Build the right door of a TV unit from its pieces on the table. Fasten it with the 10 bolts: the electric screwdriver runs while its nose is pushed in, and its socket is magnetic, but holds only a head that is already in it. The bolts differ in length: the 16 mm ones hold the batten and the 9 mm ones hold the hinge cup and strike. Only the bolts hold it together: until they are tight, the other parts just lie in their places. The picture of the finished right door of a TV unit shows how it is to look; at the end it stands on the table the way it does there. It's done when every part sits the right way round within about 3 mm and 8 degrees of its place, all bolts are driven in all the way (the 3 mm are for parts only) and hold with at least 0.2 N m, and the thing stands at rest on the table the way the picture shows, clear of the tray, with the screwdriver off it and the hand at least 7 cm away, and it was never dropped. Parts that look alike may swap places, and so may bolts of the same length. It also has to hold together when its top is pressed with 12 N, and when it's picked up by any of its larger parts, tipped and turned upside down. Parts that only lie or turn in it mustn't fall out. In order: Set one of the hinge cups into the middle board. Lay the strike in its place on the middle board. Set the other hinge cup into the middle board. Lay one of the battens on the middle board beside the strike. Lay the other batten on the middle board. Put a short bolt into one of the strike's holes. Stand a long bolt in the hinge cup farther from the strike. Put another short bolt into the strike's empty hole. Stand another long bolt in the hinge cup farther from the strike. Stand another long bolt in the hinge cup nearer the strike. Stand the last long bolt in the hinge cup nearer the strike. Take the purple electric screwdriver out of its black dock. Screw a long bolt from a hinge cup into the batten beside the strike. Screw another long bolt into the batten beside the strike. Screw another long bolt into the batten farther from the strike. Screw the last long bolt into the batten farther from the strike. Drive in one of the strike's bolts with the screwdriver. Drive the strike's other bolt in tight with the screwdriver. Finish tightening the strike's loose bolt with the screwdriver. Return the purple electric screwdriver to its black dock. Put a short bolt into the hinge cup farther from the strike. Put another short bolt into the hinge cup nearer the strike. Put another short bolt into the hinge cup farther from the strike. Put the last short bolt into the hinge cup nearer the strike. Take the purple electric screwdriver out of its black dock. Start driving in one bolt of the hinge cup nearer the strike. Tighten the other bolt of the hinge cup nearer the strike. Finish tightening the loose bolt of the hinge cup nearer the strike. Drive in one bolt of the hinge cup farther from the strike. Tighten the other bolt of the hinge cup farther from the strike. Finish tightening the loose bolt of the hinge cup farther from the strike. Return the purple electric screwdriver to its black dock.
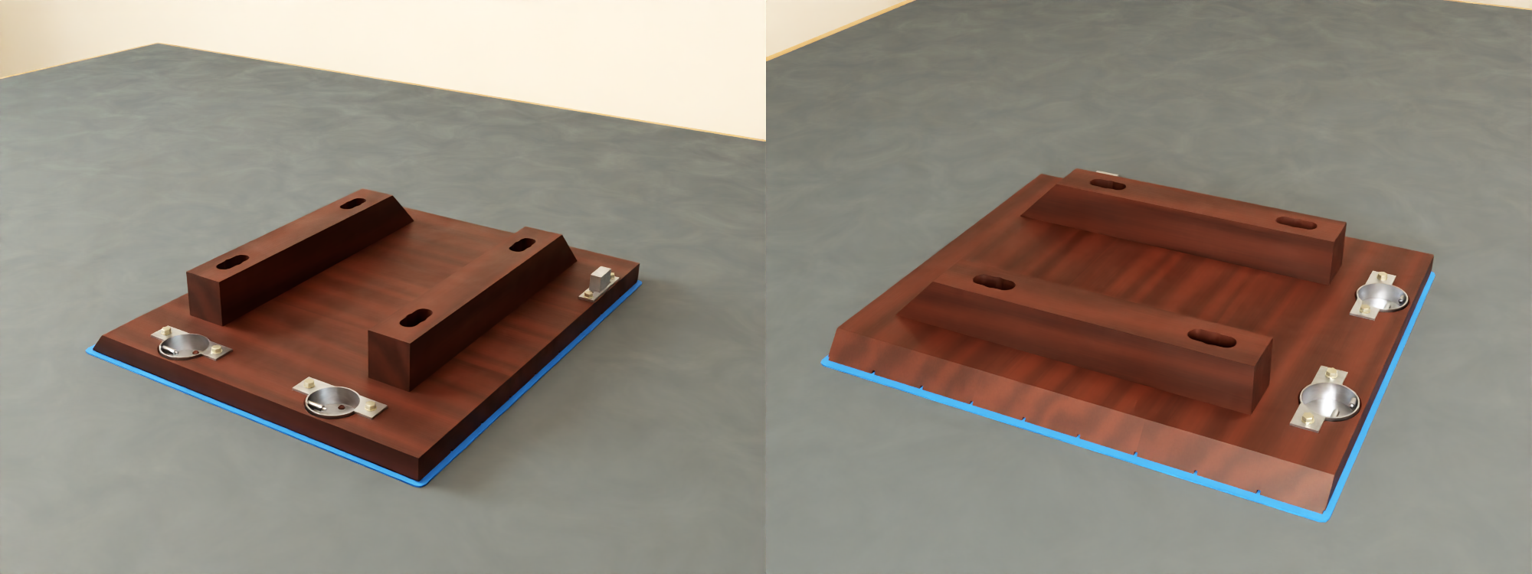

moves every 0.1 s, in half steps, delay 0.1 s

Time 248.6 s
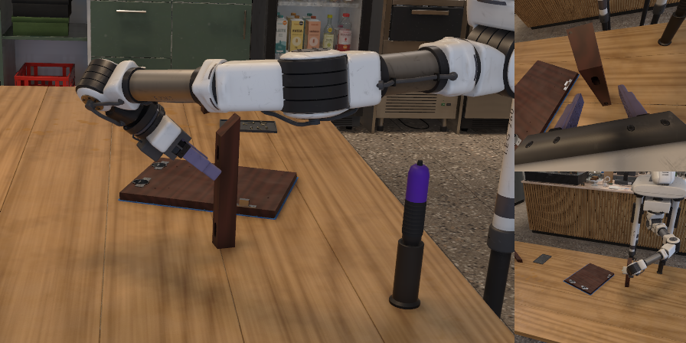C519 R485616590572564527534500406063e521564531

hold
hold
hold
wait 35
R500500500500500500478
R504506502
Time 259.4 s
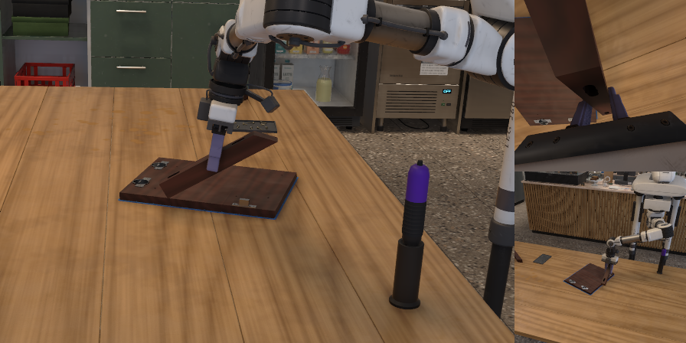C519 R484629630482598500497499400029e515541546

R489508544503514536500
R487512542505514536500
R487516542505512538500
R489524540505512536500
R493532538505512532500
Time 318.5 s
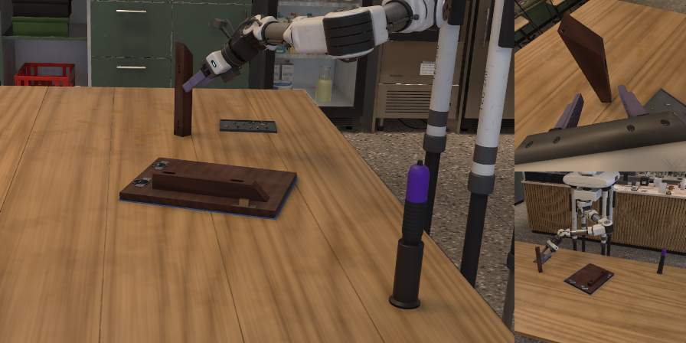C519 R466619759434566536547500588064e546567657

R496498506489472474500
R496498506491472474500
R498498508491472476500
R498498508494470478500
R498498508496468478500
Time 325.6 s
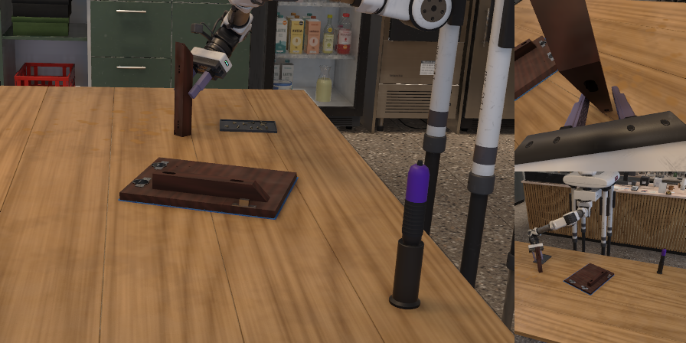C519 R460626763449564443426500567042e507548718

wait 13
R500500500500500500460
R500500500500500500460
R500500500500500500460
hold
hold
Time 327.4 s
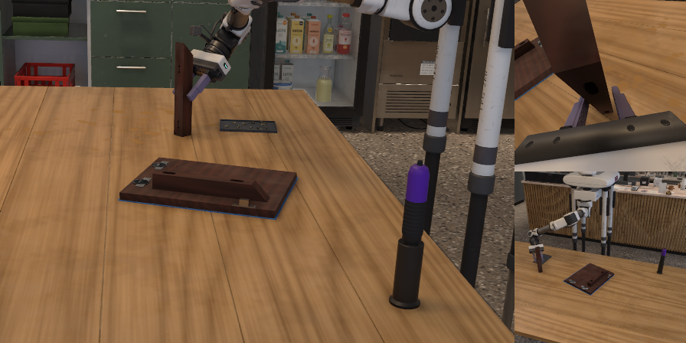C519 R459627762448564443426500567035e507549718

R500500500500500500471
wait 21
R500496500
R498482498
R500470494502496498500
R506464484508486494500
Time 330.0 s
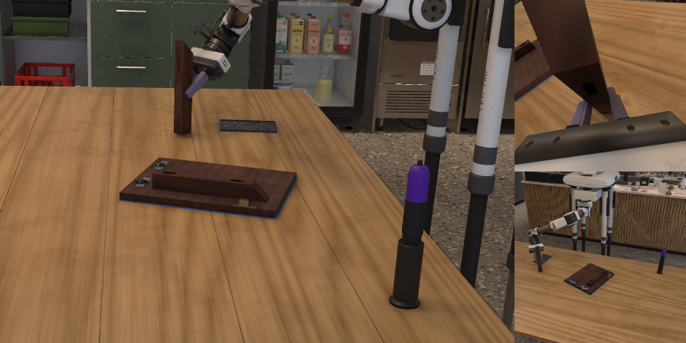C519 R459625762449564443426500567029e507548717

R509470472514476490500
R513484462518472488500
R513500460520470488500
R513506462520468488500
R513508462520468490500
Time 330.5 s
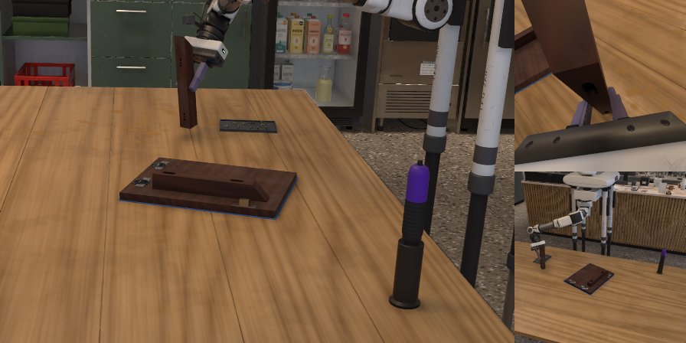C519 R462621754468576444413500549029e510546708

R513508462520470492500
R513508460522470492500
R513508462522470494500
R515506462522468496500
R515506464524468495500
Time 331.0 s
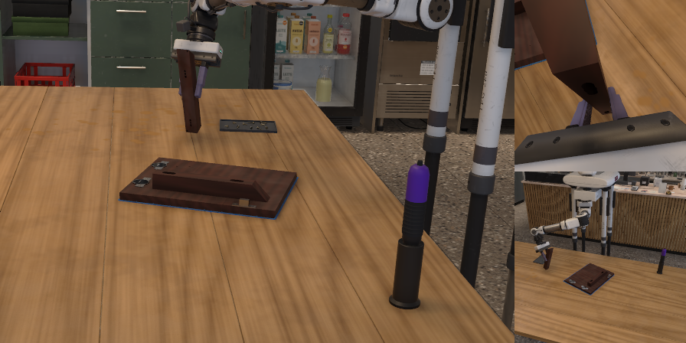C519 R465623744489588454403500523029e514549696

R515506462524470497500
R515506462524470497500
R515508462522470500500
R515508462522468502500
R517508460522468502500
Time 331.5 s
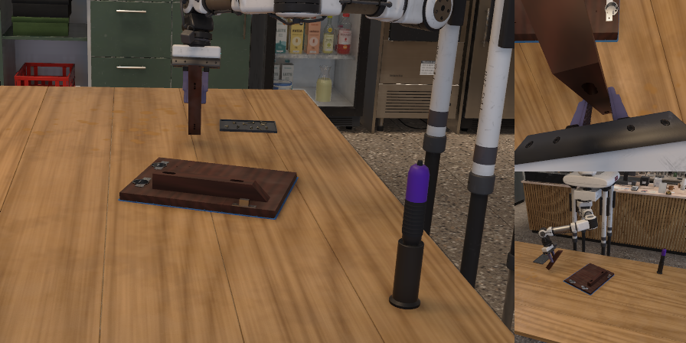C519 R469625734501596472400500495029e522553681

R515506460524470503500
R513506458524470505500e555530441
R513504456522470506500
R513506458522470508500
R513504460520470510500
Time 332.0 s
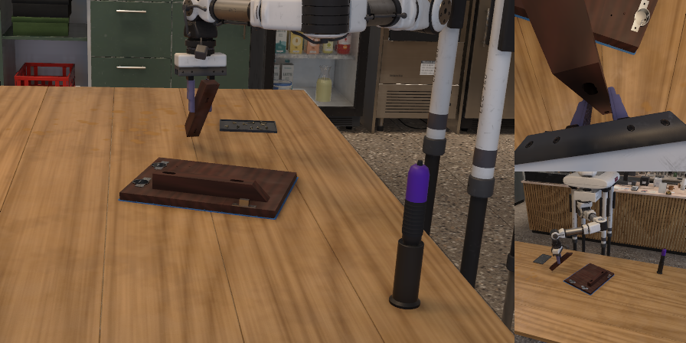C519 R473626723502600494405500467029e535560666

R515508460520470510500
R515506458520468510500
R515506460520468512500
R515506462520470514500
R515508462518470514500
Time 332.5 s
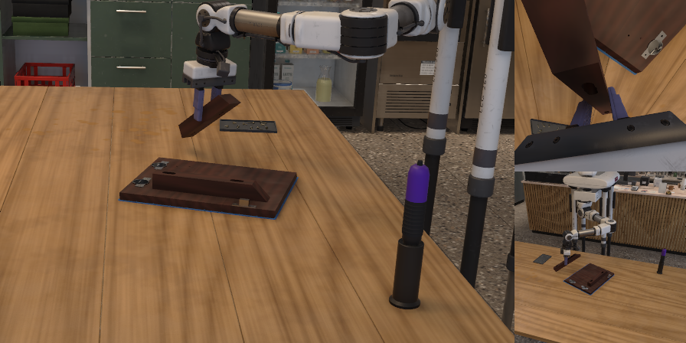C519 R477628713491599512419500442029e552566654

R513508460516470516500
R513506460516470516500
R513504460516470518500
R513504462514470518500e584544488
R513506462514470520500
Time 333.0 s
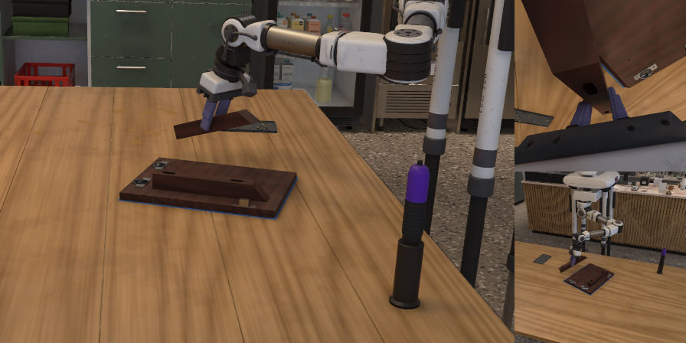C519 R480630703472594522438500422029e573575646

R513506462512468520500
R515510460510468520500
R513512460510470520500
R513516462508470522500
R513520464506470522500
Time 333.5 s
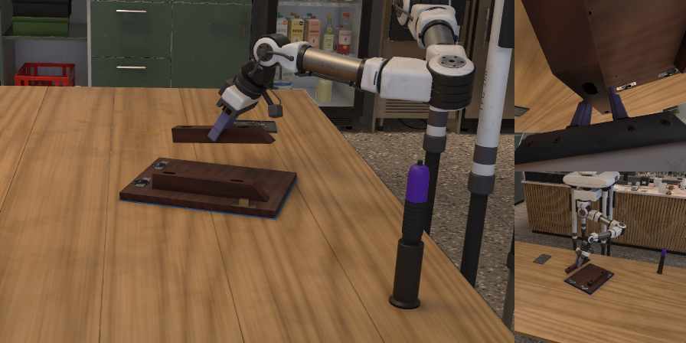C519 R484633692450584520462500408029e594587646

R513528468506474520500
R511534476504480514500
R506534490
R500528498500498502500
R500516500
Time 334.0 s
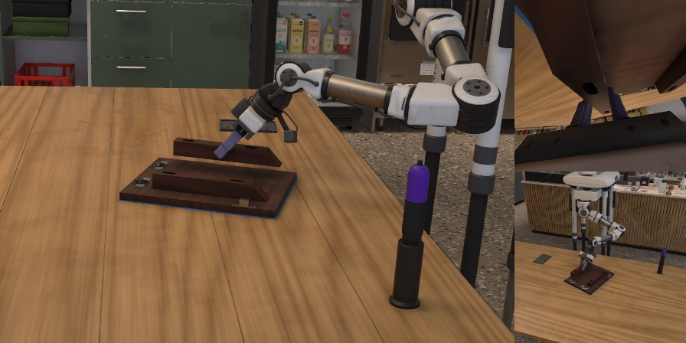C519 R486640687437577514478500402029e609599652

hold
hold
hold
hold
hold
R500500500
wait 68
R500502498
R502504496
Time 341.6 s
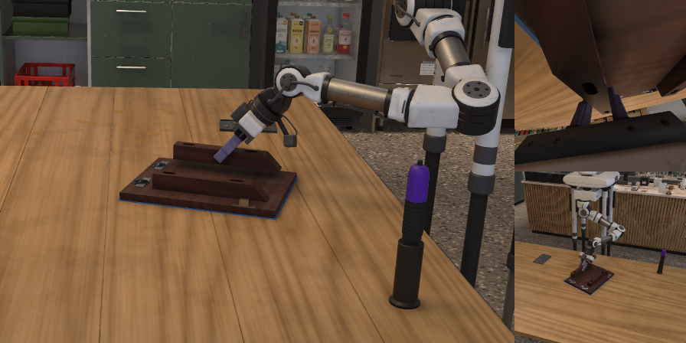C519 R486642686437577514478500402029e609600652

R502506494
R504506494500498498500
R504506494
R504506496
R504506494
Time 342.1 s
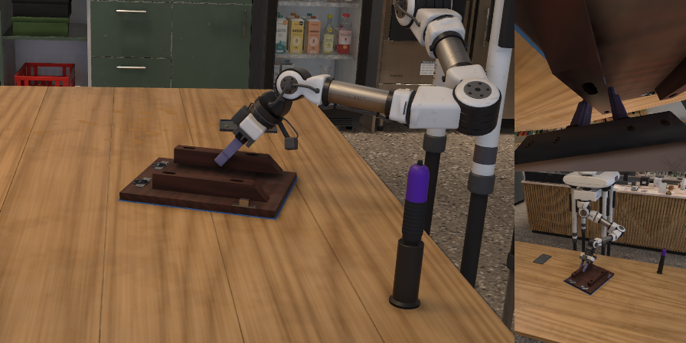C519 R486643685438577513479500402029e610600652

R504506494
R502506496
R502504498
R500502500
R500502500
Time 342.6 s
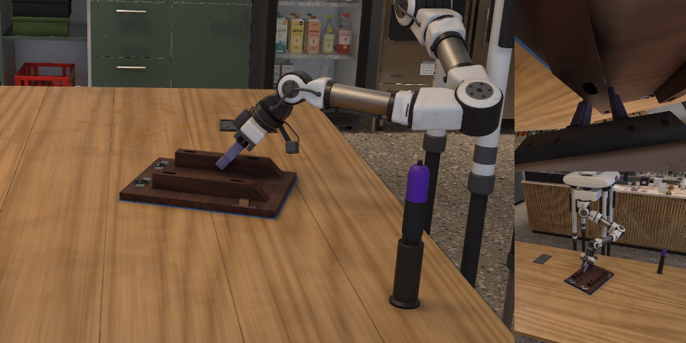C519 R487645684438577513479500402029e611600653

R500504498
R500504496
R500504496498500498500
R502502498
R504502500
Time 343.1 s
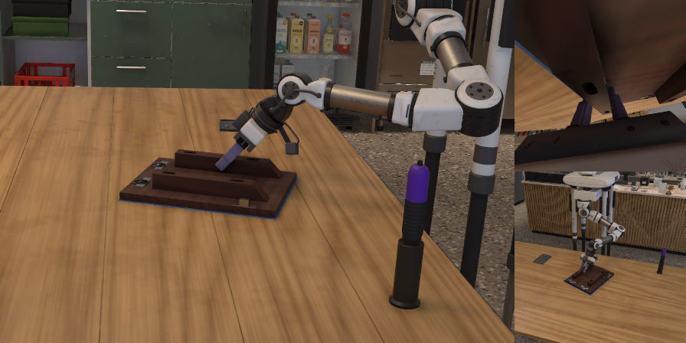C519 R487645684437577513478499402029e611600653

R504504502500500498500
R502504504
R500502504
hold
R498502502
R498504498
R498504496
R500502494
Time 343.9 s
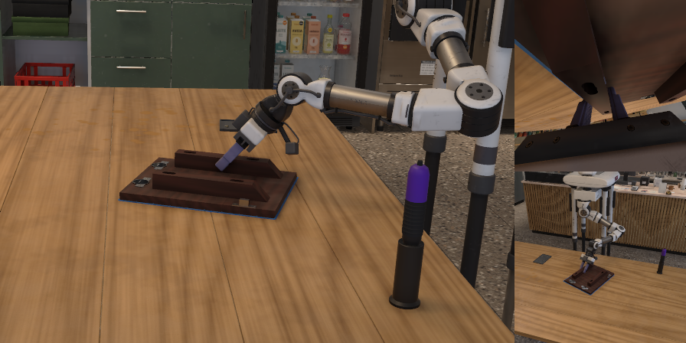C519 R487645684437577513479499402029e611600653

hold
R502504494
R504504496
R504504498
R504504500
R504504502
R502504502
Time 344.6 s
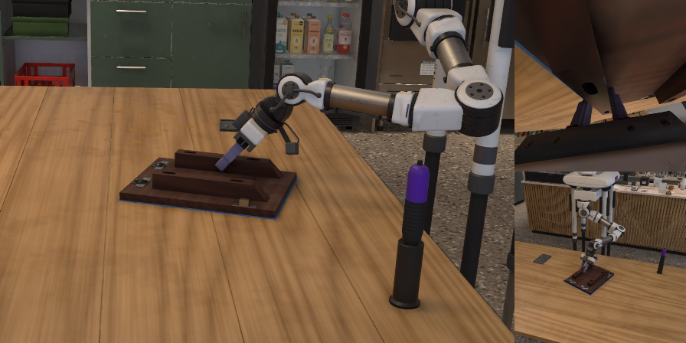C519 R487645684437577513479499402029e611600653

R500504500
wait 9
R498504500500500498515
hold
hold
hold
hold
R500502500
hold
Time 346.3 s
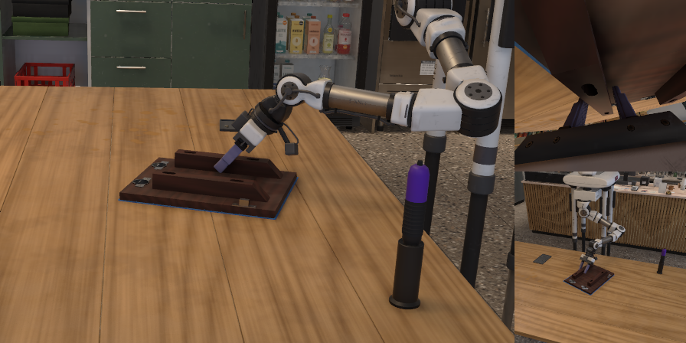C519 R487646684438577513478499402044e610600653

hold
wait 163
R502496498
R510486498
R520472496
R526458495
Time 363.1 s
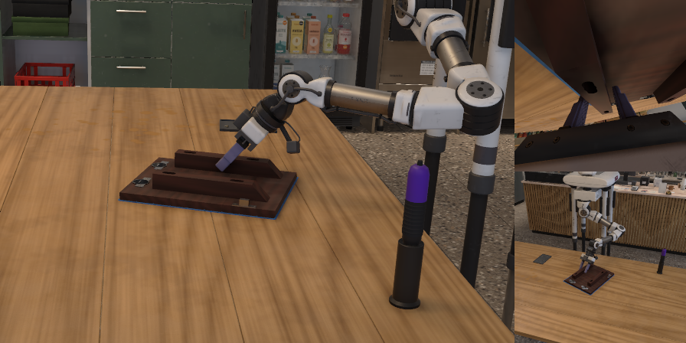C519 R488644684438578513479499402044e611599653

R526454501500504500486
R522462522502514502500
R517476542502526506500
R507494556502534506500
R499504564502536506500
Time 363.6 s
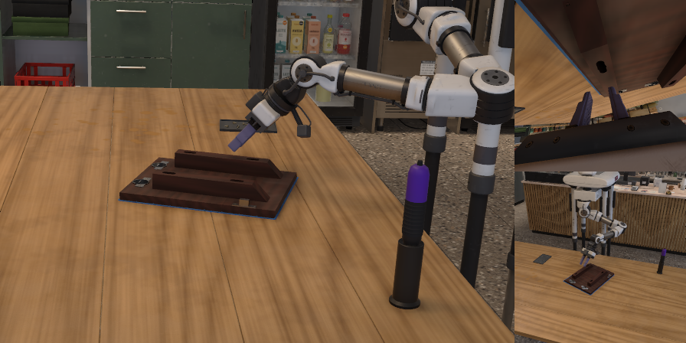C519 R494635689438576521467499406030e617594651

R493506568504538506500
R493504568504538506500
R495504568504538506500
R495504566506538506500
R493502564506536506500e462516499
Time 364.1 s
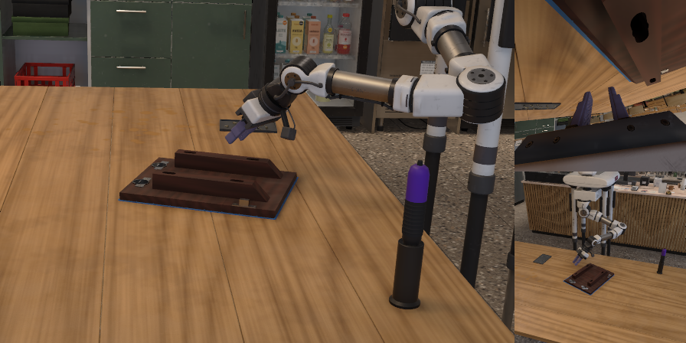C519 R493636706445572543437499422030e611593650

R493502564506536506500
R495504564506538504500
R495504564506538504500
R495506566506538504500
R493506568506536504500
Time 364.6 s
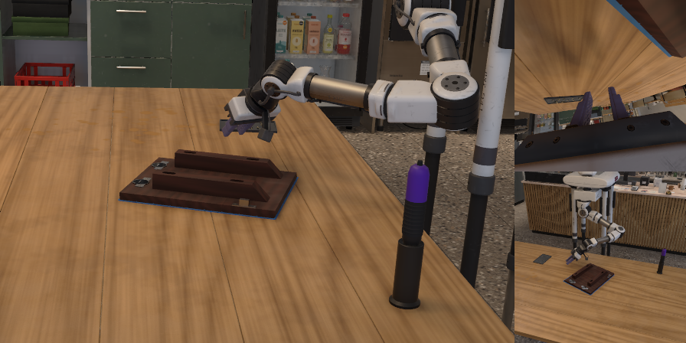C519 R492637723461567563415499448030e599597650

R495506566506536504500
R495506566508536502500
R497504564508538502500
R497504562506538502500
R495504564506538502500
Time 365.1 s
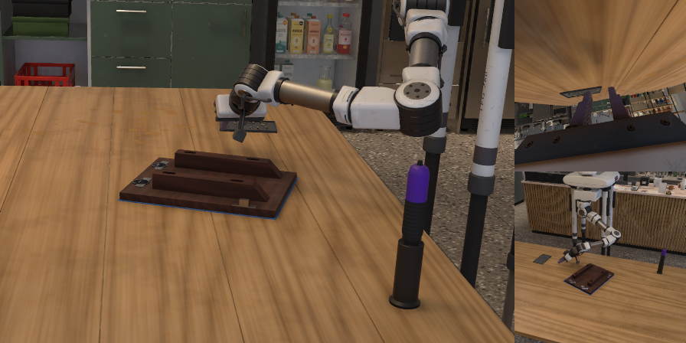C519 R491639740483561577402499479030e582602653

R493504564508536500500e425522532
R493506564508536500500
R495506564508536500500
R493506566506538500500
R493506566506538500500
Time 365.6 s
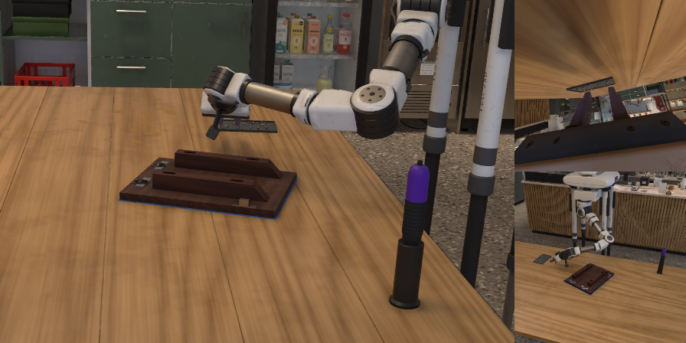C519 R489640757510556582401500512030e563606661

R493506566508536498500
R495508564508536498500
R495508564506536498500
R495508564506536498500
R493506562506534496500
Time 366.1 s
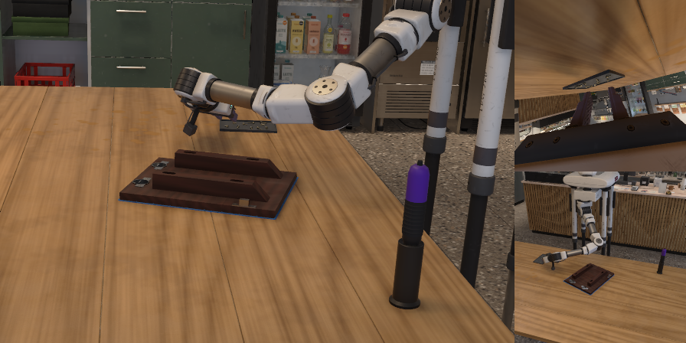C519 R488642774538551577411500545030e542607676

R493506556504532496500
R493502544504524498500
R497502528502516500500
R498500512
R500500504500502500500
